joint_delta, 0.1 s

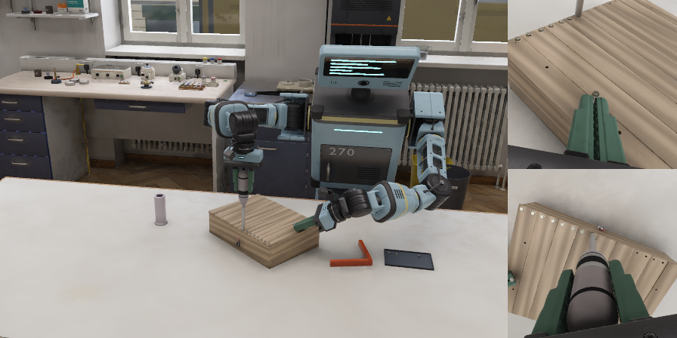R joints 135 50 -92 84 -82 99 39, 569 -346 990, 1 0 -100, -9 -100 0, 33. L joints 93 4 -67 69 -82 52 -50, 545 -174 857, -8 -86 -50, -100 9 0, 2. Torso joints 352. Base. Camera 2054 -69 1643, -92 -15 -37, -17 99 1

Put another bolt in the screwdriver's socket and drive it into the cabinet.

R508496504492506514498467 L500498496496497501501498 B500500500
